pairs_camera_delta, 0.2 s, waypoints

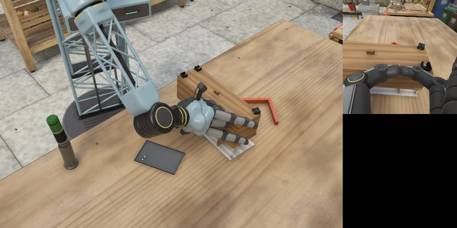R 159 -10 1010, 73 -10 67, 60 55 -57, 0, tips 0 -12 158, 30 119 162, 0 8 160, -30 118 163. Base. Camera 1638, 0 -71 -71

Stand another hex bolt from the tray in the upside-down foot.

position x=+0 y=-2 z=-1 thumb thumb_x=+0 thumb_y=+1 thumb_z=+0 index index_x=+0 index_y=+0 index_z=+0 middle middle_x=+0 middle_y=-2 middle_z=-1 ring ring_x=+0 ring_y=+1 ring_z=-2 | base forward=+0 left=+0 turn_left=+0.0
